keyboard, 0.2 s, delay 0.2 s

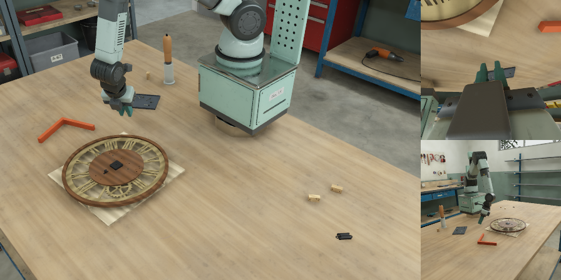R -274 722 1077, 6 91 41, -99 0 15, 18. Camera 791, 1 62 79, 100 -2 0

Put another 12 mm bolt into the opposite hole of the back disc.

> d9 f3 w23 i6 e5 l2
